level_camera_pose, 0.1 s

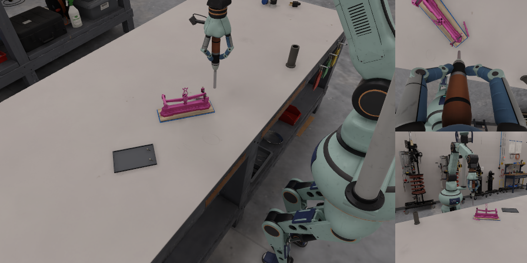R 65 586 932, 2 100 -1, 81 -1 58, 22, tips 0 -25 144, 14 8 142, -15 8 142. Base. Camera 836, 0 73 69, 100 1 0
R516646483502600499581499558022t500500500i500500500m500500500 B500500500

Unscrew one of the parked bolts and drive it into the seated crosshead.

R513648479501600499595499532007t500529483i483484487m519479483
